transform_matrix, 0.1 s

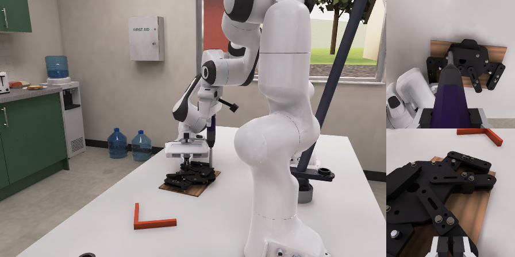R 475 -91 49, -30 84 -45, 94 34 0, 5. L 354 -61 246, 2 0 -100, 0 100 0, 34. Camera 18 1080 545, 33 -91 -26, -94 -34 -1
right matrix: -0.156 0.940 -0.305 0.475 0.422 0.342 0.839 -0.091 0.893 0.002 -0.450 0.049; gripper: 0.005
left matrix: -1.000 0.001 0.023 0.354 0.001 1.000 -0.004 -0.061 -0.023 -0.004 -1.000 0.246; gripper: 0.034

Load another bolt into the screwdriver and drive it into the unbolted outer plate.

right matrix: -0.154 0.940 -0.305 0.474 0.426 0.341 0.838 -0.091 0.892 -0.001 -0.453 0.046; gripper: 0.007
left matrix: -1.000 0.002 0.020 0.354 0.002 1.000 -0.002 -0.060 -0.020 -0.002 -1.000 0.243; gripper: 0.024
